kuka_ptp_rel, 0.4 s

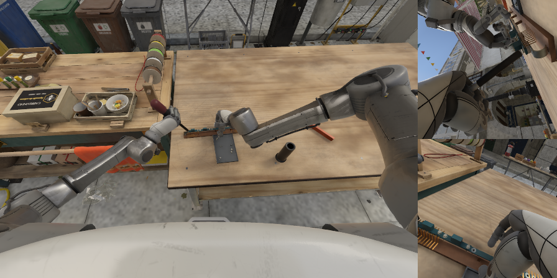R joints 68 41 -111 106 7 -47 127, 586 -40 28, -3 26 -96, 99 11 0, 21, tips 16 25 122, 17 77 123, 7 47 80, -11 44 71. L joints 13 42 -40 92 -131 -24 102, 629 162 124, 100 5 -5, -6 93 -36, 0, tips 23 -68 113, 22 -45 68, 6 -43 69, -11 -41 63. Torso joints 759. Base. Head 0 58. Camera 125 1 683, 53 0 -85, 0 -100 0

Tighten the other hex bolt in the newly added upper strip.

R: GRIP(21.2)
L: PTP_REL {A1 0.00, A2 0.40, A3 0.26, A4 0.59, A5 0.25, A6 0.45, A7 -0.40}
L: SET_index({index_x 0.9, index_y -0.4, index_z -0.4})
L: SET_ring({ring_x -0.5, ring_y 0.1, ring_z 0.9})
